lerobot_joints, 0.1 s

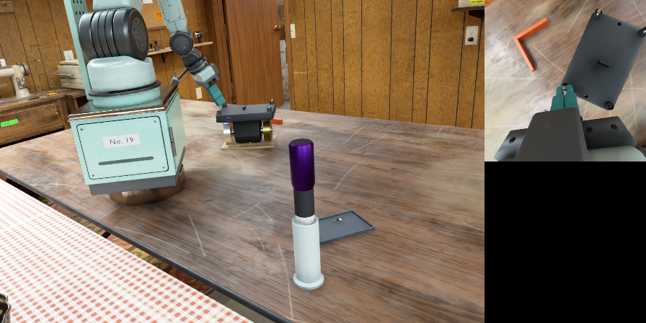R joints -79 38 -8 131 73 -16 -24, 198 345 138, 40 17 -90, 38 -92 0, 6. Camera 243 -975 408, 0 94 -35, 99 -4 -10
{"j1.pos": -78.8, "j2.pos": 37.6, "j3.pos": -7.6, "j4.pos": 130.8, "j5.pos": 73.2, "j6.pos": -15.8, "j7.pos": -23.7, "grip.pos": 6}

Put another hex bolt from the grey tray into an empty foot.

{"j1.pos": -78.4, "j2.pos": 37.4, "j3.pos": -7.3, "j4.pos": 131.2, "j5.pos": 72.5, "j6.pos": -16.0, "j7.pos": -23.1, "grip.pos": 0}
